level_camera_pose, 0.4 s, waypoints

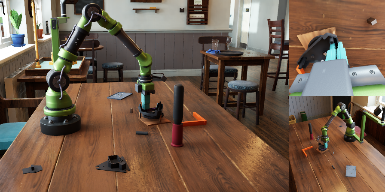R 7 429 1419, 1 100 9, -40 -8 91, 7. Camera 489, 0 26 97, 100 0 0
R502607605501600509460492591007

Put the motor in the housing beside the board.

R500602604501600505460495591016
